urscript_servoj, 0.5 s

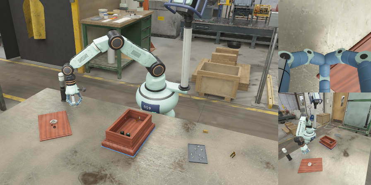R joints 48 40 79 21 59 -33, 399 -395 72, 9 16 -98, 90 -43 1, 0, tips 0 -8 132, 7 4 132, -7 4 133. Torso joints 180. Base. Camera 1560 542 907, -82 -34 -45, -39 92 2
servoj([0.8315, 0.6917, 1.3810, 0.3653, 1.0270, -0.5796])
rq_move(255)
set_thumb([0.000, -0.008, 0.132])
set_index([0.007, 0.004, 0.132])
set_middle([-0.007, 0.004, 0.133])
set_torso([0.180])
set_base([0.000, 0.000, 0.0000])

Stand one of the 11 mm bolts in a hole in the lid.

servoj([0.9341, 0.9908, 0.8819, 0.4446, 1.2814, -0.1477])
set_thumb([0.000, -0.004, 0.129])
set_index([0.001, -0.001, 0.127])
set_middle([0.000, 0.000, 0.128])
set_base([0.000, 0.000, 0.0001])
